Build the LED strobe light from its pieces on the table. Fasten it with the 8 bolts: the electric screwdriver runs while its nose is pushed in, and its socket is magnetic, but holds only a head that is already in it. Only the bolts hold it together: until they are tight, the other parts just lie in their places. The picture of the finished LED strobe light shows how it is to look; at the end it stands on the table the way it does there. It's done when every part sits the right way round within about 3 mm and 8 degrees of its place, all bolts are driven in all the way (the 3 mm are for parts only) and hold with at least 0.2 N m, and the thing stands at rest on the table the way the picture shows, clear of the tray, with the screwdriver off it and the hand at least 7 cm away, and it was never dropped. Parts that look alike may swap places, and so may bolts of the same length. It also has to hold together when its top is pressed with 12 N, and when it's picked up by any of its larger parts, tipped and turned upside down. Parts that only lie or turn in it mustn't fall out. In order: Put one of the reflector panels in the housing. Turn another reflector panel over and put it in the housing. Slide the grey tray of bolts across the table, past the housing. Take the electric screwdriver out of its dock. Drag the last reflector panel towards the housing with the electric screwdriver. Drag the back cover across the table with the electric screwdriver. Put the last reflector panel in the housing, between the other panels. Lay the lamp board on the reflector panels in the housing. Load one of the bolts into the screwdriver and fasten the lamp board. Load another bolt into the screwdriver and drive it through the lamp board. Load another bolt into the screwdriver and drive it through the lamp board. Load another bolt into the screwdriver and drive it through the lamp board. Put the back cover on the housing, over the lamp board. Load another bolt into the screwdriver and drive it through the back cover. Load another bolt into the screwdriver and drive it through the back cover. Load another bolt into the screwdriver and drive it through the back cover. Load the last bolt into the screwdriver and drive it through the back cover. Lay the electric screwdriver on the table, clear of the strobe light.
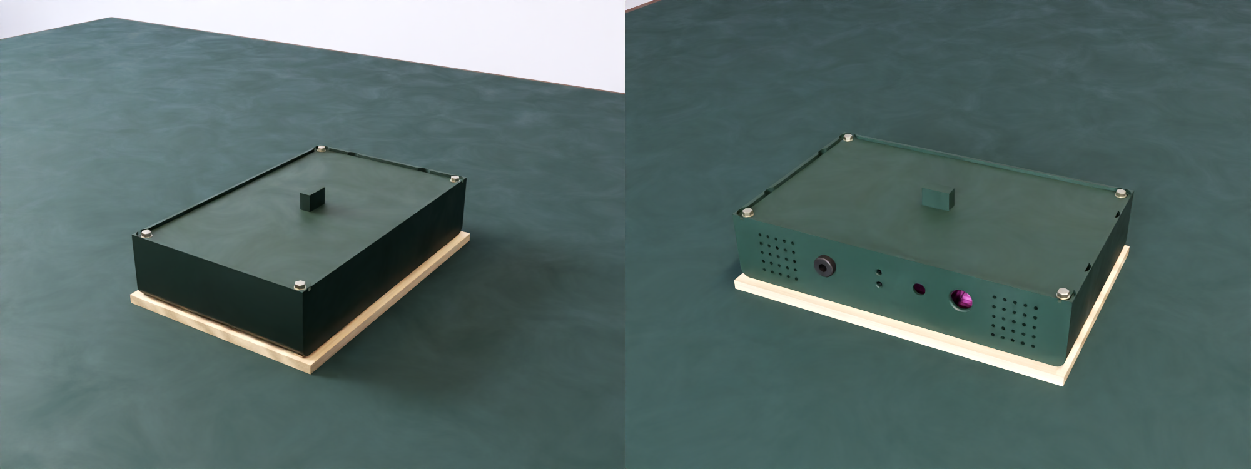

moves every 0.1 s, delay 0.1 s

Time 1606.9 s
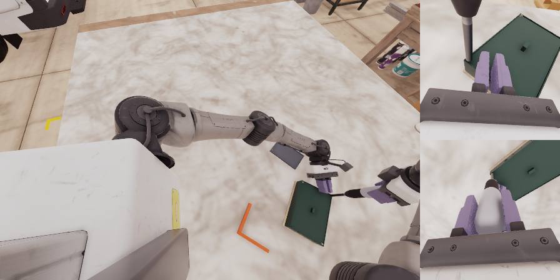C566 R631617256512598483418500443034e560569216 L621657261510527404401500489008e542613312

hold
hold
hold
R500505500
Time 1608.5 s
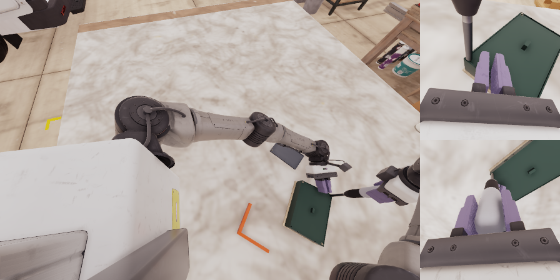C566 R631618256512598483418500443034e560569216 L621658261510527404401500489007e542613311

L499503500
hold
L499504500
hold
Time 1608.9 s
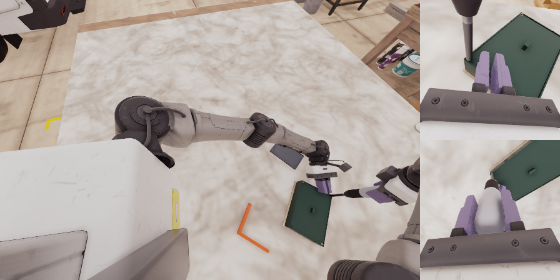C566 R631618256512598483418500443034e560569216 L622659261510527404401500490007e543613310

hold
R500505500
hold
R499505500
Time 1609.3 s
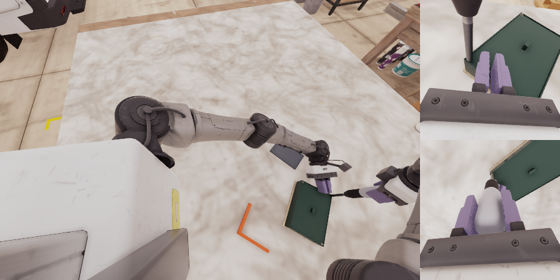C566 R631618256512598483418500443034e560569217 L622659261510526404401500490007e543613310

hold
hold
hold
hold
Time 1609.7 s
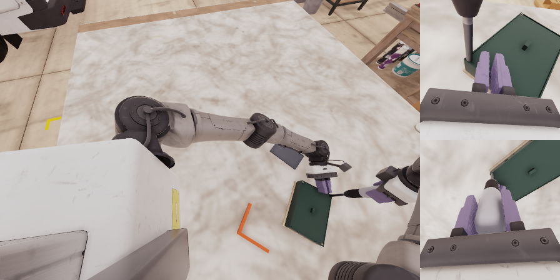C566 R631618256512598483418500443034e560569216 L622659261510526404401500490007e543613310

hold
hold
hold
hold
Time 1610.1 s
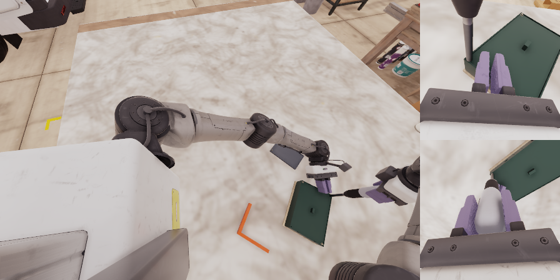C566 R631618256512598483418500443034e560569216 L622659261510526404401500490007e543613310

hold
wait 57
R499503500
R499501500
R500498500
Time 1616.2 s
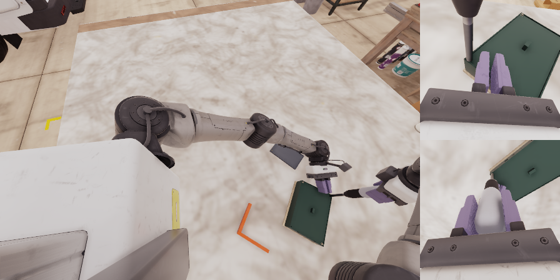C566 R631618256512598483418500443034e560569216 L622659261510526404401500490007e543613310

R500495500
R500493500
R500489500
R500490500
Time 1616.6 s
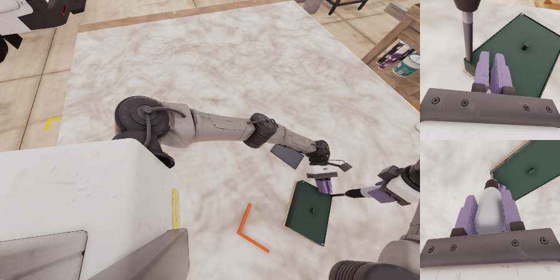C566 R631616256512598483418500443034e560568216 L622658261510526404401500489008e543613310

R500494500
hold
hold
hold
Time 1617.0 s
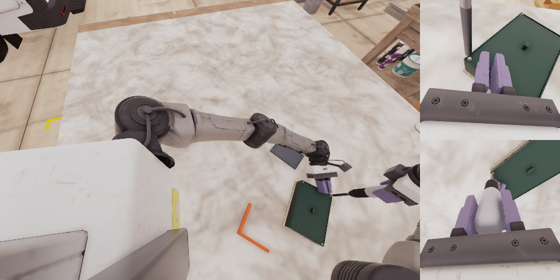C566 R631614256512598483418500443034e560567217 L622659261510526404401500489008e543613310

hold
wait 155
R499496500 L498501502
R499491500 L498496504
R496485501 L498487513
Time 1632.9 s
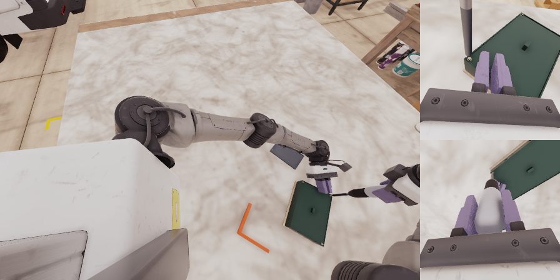C566 R631613256512598483418500443034e560567216 L622658261510527404401500489008e543613310

R489480503e510478478 L499478523
R480480505 L500477533e494489532
R468487506 L497481538
R458492507 L494486542501499502500
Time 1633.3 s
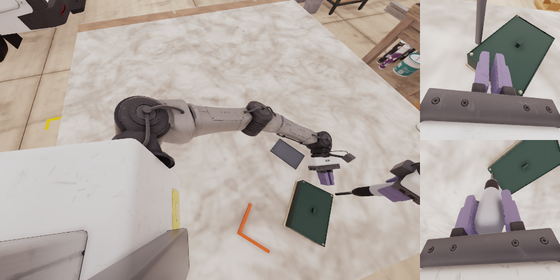C566 R627606257513598483418501443034e563558208 L621650270510527404401500489008e540609322

R454496508 L490491544504495505500
R454495510 L487495541508490509500
R454494512 L483500532512484514500
R454494512e498486495 L481504522514481516500e473474547
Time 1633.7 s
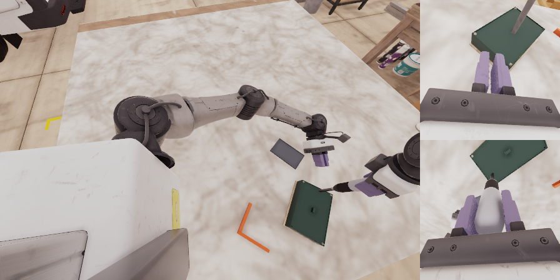C566 R608604261513598483418501443034e566551197 L617646288515534407402494481008e533605339

R455494511 L479508515515480517500
R455494510 L479509514516479518500
R454495510e497489502 L479508514516479519500
R454495510 L478507514516479519500
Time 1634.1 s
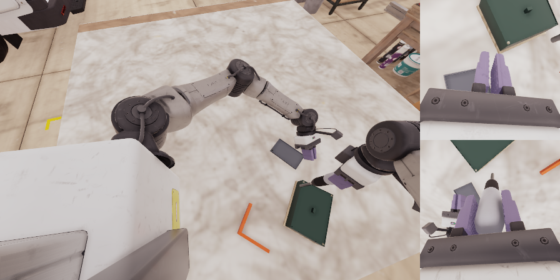C566 R589601265513598482418500443034e566546195 L608649295529559425416478451008e524592356

R455494511 L478506515516479519500
R455495511 L477506516516479519500
R456495510e493490511 L476506516516479519500e510456493
R463498507 L475506516517479519500e507470494
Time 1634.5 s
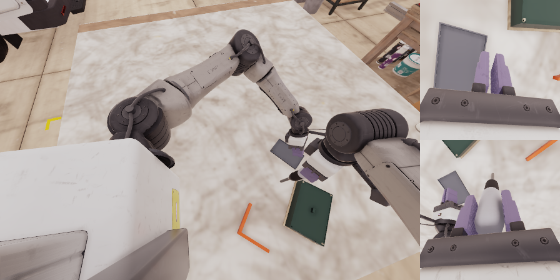C566 R567600270513598482418500443034e563541199 L597653302527584454447473420008e526568358

R474504505 L475507516517479519500e504486496
R485508504 L476507516517479519500e502497498
R494507502 L476506515517479519500e501507499
R499502501 L477503513515481518500e501510500
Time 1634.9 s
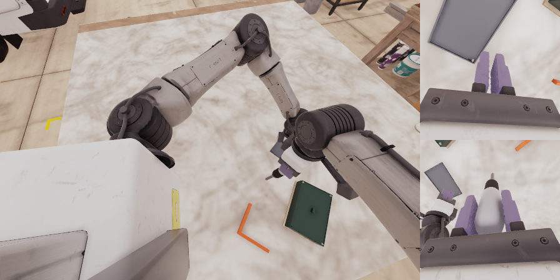C566 R558602272512598482418500443034e562541201 L587655308515597479476482404008e526564357

L482503511513484514500e502509499
L488502508509489510500
L493503504505494506500
L497501501
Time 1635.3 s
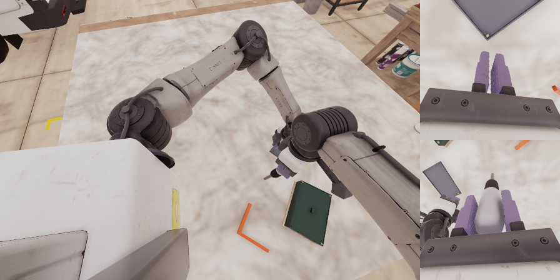C565 R558604272512598482418500443034e562542202 L580657313497600498501498400008e527568357

hold
hold
hold
hold
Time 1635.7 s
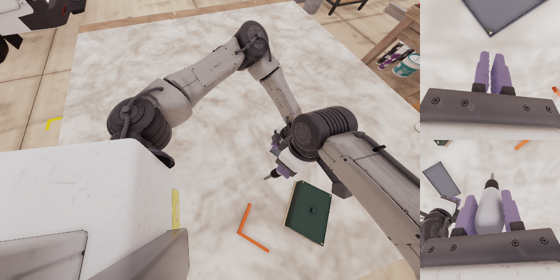C566 R558603272512598482418500443034e562542202 L579658313495600500503500400008e527568357

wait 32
L500500500500500500503
L499505501500500503503
L497512501500500506497
L494522501500500510500
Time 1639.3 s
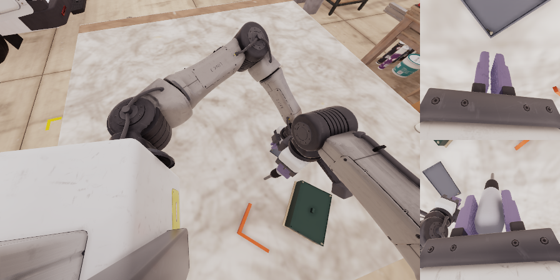C566 R558603272512598482418500443034e562542202 L578659313492600500503500400008e528568356

L491529501499500513497
L492528501499500511500
L496520500500500506497
L499511500
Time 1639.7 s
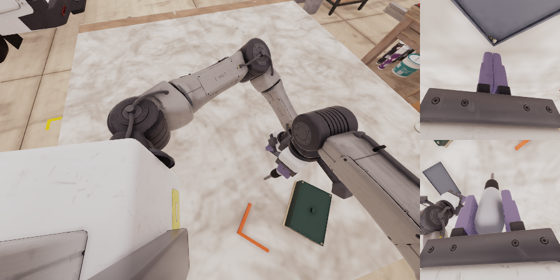C566 R558603272512598482418500443034e562542202 L575670314476597499503499400003e532576352

L500506501
L502503501500500500497
L504501500
L506500500
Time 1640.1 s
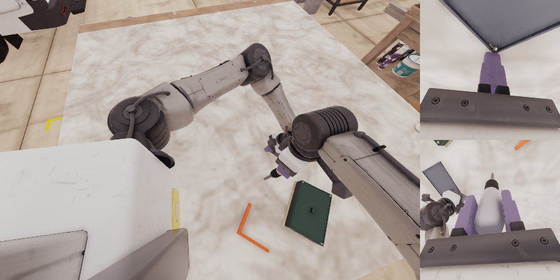C566 R558603272512598482418500443034e562542202 L576673314475597499503500400000e533579350

L507500500
L507500500
L507500500
L507500500
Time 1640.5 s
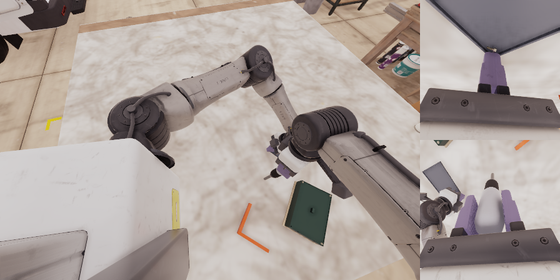C566 R558603272512598482418500443034e562542202 L579673314475597499503500400000e534579349

L507500500
L507500501
L507500500
L508500500
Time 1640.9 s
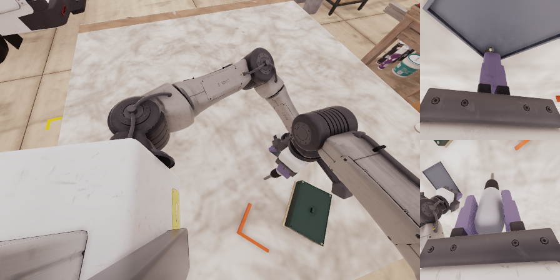C566 R558603272512598482418500443034e562542202 L581673314475597499503500400000e535580347

L508500500
L507500500
L507500501
L506500501
